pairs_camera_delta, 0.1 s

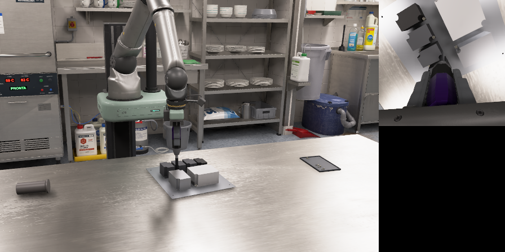R -45 51 1383, 0 95 32, 4 32 -95, 31. Base. Camera 595, 2 -96 -29

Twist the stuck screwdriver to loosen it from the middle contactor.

position x=-1 y=-1 z=+2 rotation rx=+0.0 ry=-0.6 rz=+0.0 grip=-31 | base forward=+0 left=+0 turn_left=+0.0
